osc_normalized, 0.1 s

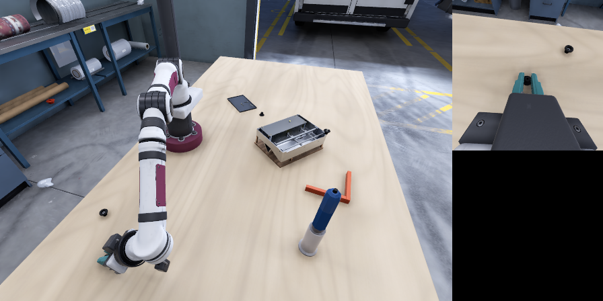R 38 -503 21, -72 -1 -70, -1 100 0, 14. Camera 400 -648 591, -23 71 -66, 95 30 0

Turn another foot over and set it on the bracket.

[0.002, 0.002, 0.010, 0.000, -0.022, 0.001, 0.74]
